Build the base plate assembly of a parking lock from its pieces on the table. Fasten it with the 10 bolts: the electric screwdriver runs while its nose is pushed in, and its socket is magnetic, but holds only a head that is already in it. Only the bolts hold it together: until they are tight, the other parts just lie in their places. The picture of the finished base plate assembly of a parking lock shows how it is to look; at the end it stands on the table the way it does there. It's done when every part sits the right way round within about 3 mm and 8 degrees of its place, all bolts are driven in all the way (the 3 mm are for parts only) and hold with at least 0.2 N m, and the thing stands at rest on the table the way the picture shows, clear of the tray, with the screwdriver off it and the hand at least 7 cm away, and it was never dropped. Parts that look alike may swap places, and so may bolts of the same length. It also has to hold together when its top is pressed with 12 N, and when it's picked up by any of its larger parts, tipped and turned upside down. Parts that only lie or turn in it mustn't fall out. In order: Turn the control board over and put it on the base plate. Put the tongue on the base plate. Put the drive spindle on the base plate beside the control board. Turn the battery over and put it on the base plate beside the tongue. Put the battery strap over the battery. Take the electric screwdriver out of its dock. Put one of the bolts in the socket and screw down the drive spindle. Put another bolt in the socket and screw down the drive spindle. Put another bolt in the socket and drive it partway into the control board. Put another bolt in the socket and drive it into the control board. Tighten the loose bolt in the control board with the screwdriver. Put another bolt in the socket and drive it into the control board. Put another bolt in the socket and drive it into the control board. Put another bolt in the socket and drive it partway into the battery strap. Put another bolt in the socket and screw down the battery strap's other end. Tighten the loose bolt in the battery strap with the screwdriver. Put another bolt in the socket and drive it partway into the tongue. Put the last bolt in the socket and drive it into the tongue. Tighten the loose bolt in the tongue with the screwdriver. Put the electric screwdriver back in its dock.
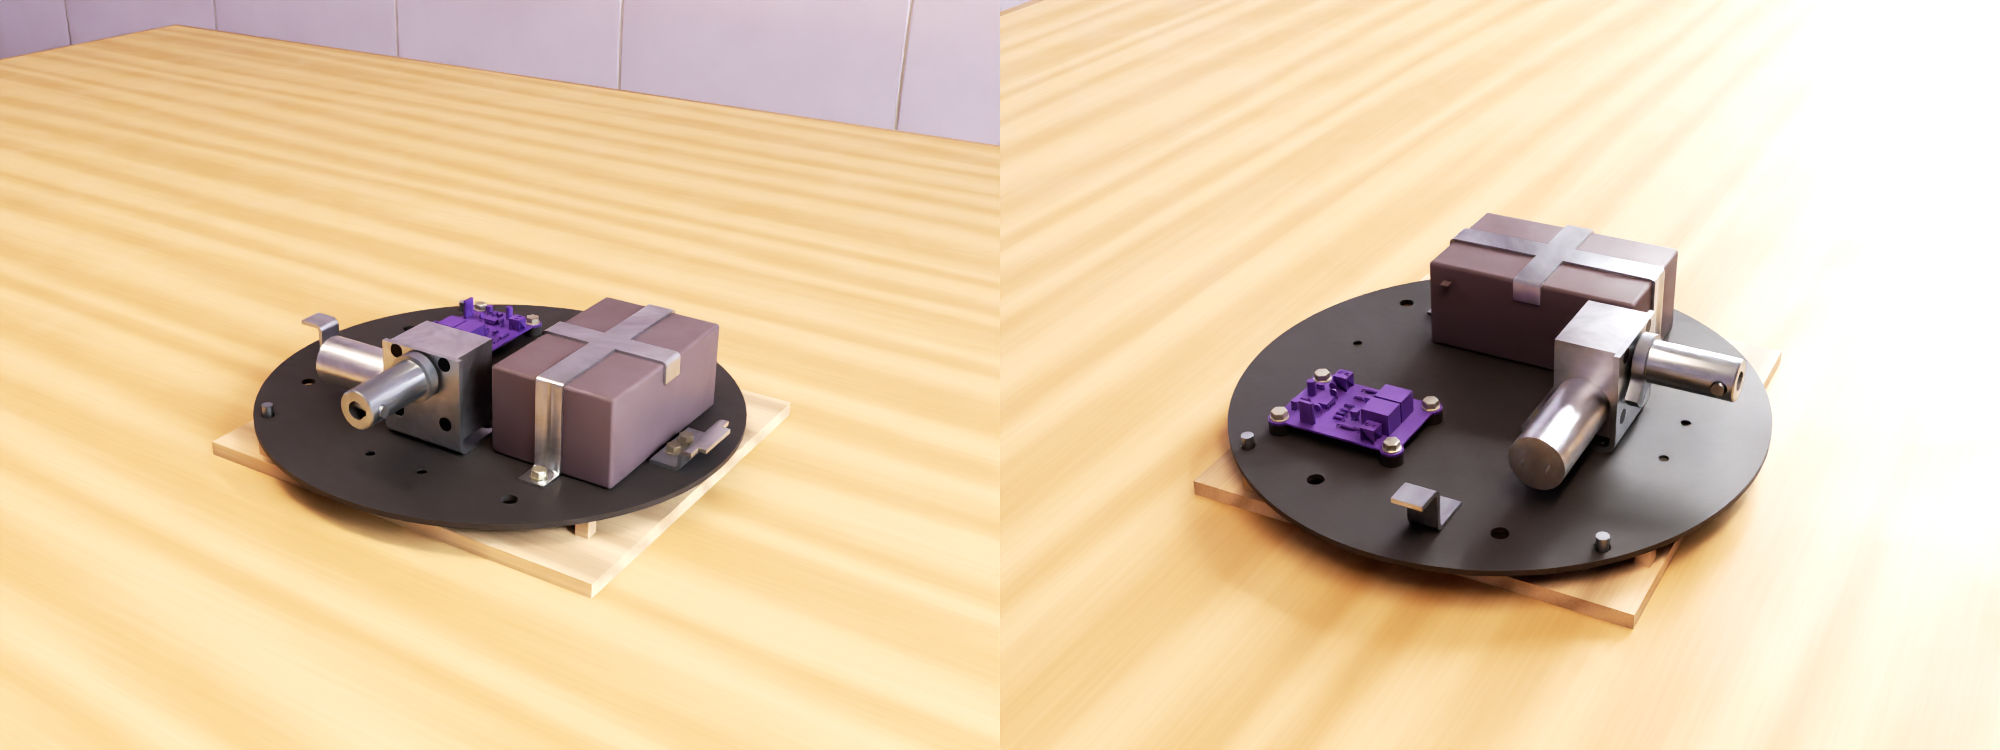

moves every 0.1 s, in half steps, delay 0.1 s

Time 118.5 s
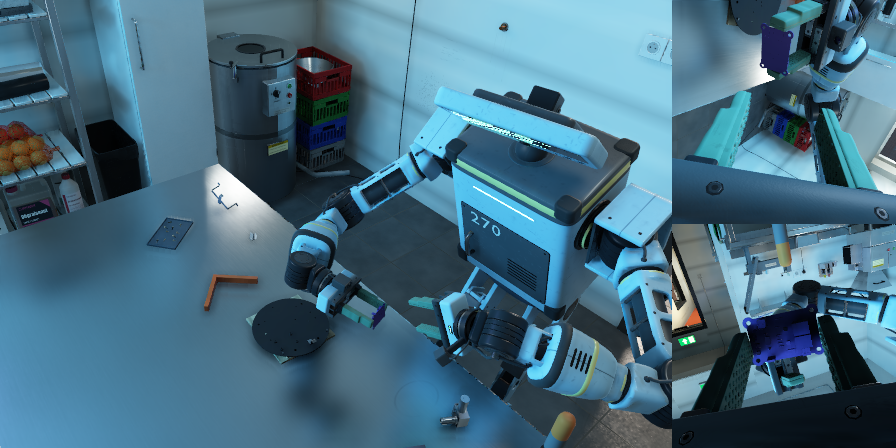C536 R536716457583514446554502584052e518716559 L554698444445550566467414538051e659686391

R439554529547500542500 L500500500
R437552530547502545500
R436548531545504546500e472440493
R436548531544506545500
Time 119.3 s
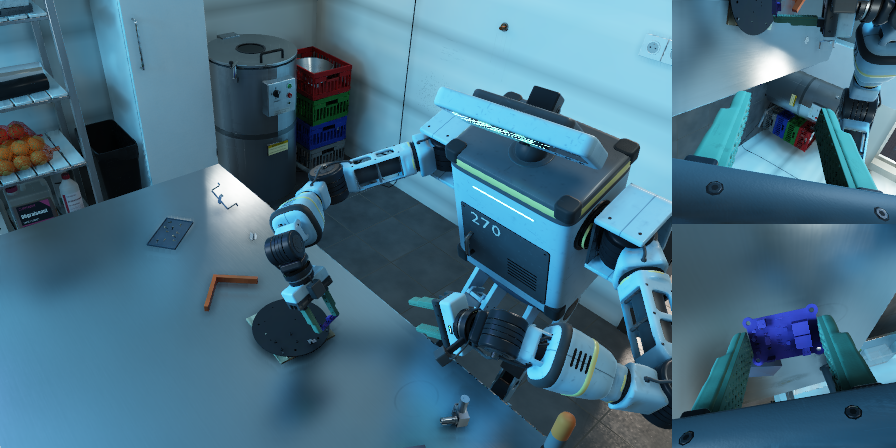C536 R508737471544587479565485574052e507692556 L554698444445550566467414538051e659686391

R432540536537510549500e496468478
R431538535537510549500
R433538531535510549500
R440542527529510546500
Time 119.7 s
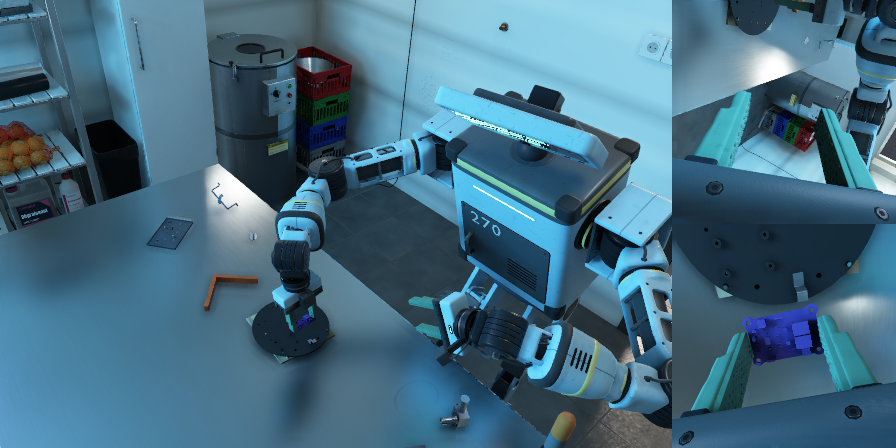C536 R495745478513599501574490566052e506686552 L554698444445550566467414538051e659686391

R454542522523508538500
R470546517516506525500
R484550509508502514500
R494548502
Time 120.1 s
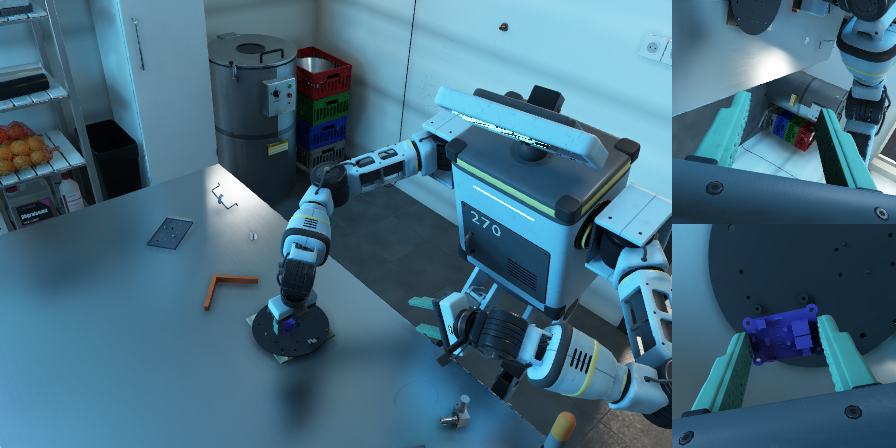C536 R484755483487597519580499560052e508687547 L554698444445550566467414538051e659686391

R500542500501500502500
R500528500
R502516499
hold
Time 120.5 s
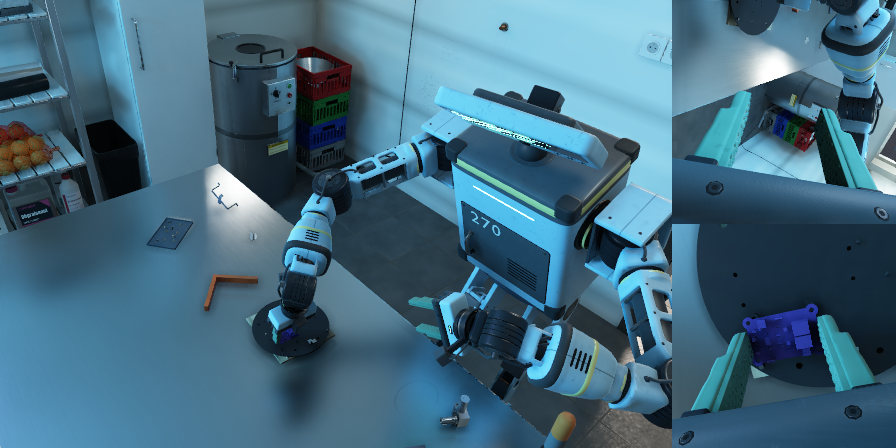C536 R484763483484597521580500560052e510691545 L554698444445550566467414538051e659686391

hold
hold
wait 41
R499504498
R499510498498500501500
